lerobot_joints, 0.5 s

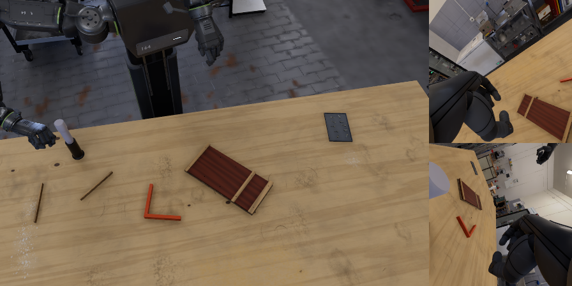R joints 59 120 -98 106 4 50 28, 304 -485 242, 60 9 -80, 35 87 36, 6, tips 15 26 91, 15 53 92, 5 36 62, -8 34 55, -18 33 50. L joints 141 29 -100 117 100 -82 86, 411 35 509, 0 1 -100, -100 0 0, 11, tips 14 -23 90, 14 -56 92, 5 -36 62, -9 -34 55, -18 -33 50. Torso joints 771. Base. Camera 1081 -266 1200, -49 24 -84, 43 90 1
{"right_j1.pos": 59.1, "right_j2.pos": 119.5, "right_j3.pos": -98.3, "right_j4.pos": 105.6, "right_j5.pos": 3.6, "right_j6.pos": 50.4, "right_j7.pos": 27.9, "right_grip.pos": 7, "right_thumb_x.pos": 14.7, "right_thumb_y.pos": 26.1, "right_thumb_z.pos": 90.5, "right_index_x.pos": 14.7, "right_index_y.pos": 52.6, "right_index_z.pos": 92.0, "right_middle_x.pos": 5.0, "right_middle_y.pos": 36.0, "right_middle_z.pos": 61.7, "right_ring_x.pos": -8.2, "right_ring_y.pos": 34.1, "right_ring_z.pos": 55.3, "right_little_x.pos": -17.7, "right_little_y.pos": 32.9, "right_little_z.pos": 50.0, "left_j1.pos": 141.4, "left_j2.pos": 29.4, "left_j3.pos": -100.3, "left_j4.pos": 117.2, "left_j5.pos": 99.8, "left_j6.pos": -81.7, "left_j7.pos": 86.0, "left_grip.pos": 14, "left_thumb_x.pos": 14.1, "left_thumb_y.pos": -22.9, "left_thumb_z.pos": 90.3, "left_index_x.pos": 14.2, "left_index_y.pos": -56.4, "left_index_z.pos": 92.0, "left_middle_x.pos": 5.0, "left_middle_y.pos": -36.3, "left_middle_z.pos": 62.4, "left_ring_x.pos": -8.6, "left_ring_y.pos": -33.7, "left_ring_z.pos": 55.2, "left_little_x.pos": -18.1, "left_little_y.pos": -32.5, "left_little_z.pos": 49.8, "t1.pos": 770.5, "forward.pos": 0.0, "left.pos": 0.0, "turn_left.pos": 0.0}

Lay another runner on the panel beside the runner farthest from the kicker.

{"right_j1.pos": 59.0, "right_j2.pos": 119.9, "right_j3.pos": -98.1, "right_j4.pos": 106.3, "right_j5.pos": 3.4, "right_j6.pos": 50.0, "right_j7.pos": 28.0, "right_grip.pos": 7, "right_thumb_x.pos": 13.9, "right_thumb_y.pos": 26.1, "right_thumb_z.pos": 91.0, "right_index_x.pos": 14.4, "right_index_y.pos": 52.3, "right_index_z.pos": 91.9, "right_middle_x.pos": 4.9, "right_middle_y.pos": 36.2, "right_middle_z.pos": 62.0, "right_ring_x.pos": -8.2, "right_ring_y.pos": 34.2, "right_ring_z.pos": 55.3, "right_little_x.pos": -17.7, "right_little_y.pos": 32.9, "right_little_z.pos": 50.0, "left_j1.pos": 141.4, "left_j2.pos": 30.0, "left_j3.pos": -100.4, "left_j4.pos": 117.6, "left_j5.pos": 99.7, "left_j6.pos": -81.6, "left_j7.pos": 85.8, "left_grip.pos": 14, "left_thumb_x.pos": 14.3, "left_thumb_y.pos": -23.0, "left_thumb_z.pos": 89.9, "left_index_x.pos": 14.3, "left_index_y.pos": -55.7, "left_index_z.pos": 91.0, "left_middle_x.pos": 5.0, "left_middle_y.pos": -36.3, "left_middle_z.pos": 62.7, "left_ring_x.pos": -8.7, "left_ring_y.pos": -33.8, "left_ring_z.pos": 55.4, "left_little_x.pos": -18.0, "left_little_y.pos": -32.5, "left_little_z.pos": 49.8, "t1.pos": 770.6, "forward.pos": -2.5, "left.pos": -116.2, "turn_left.pos": 3.2}
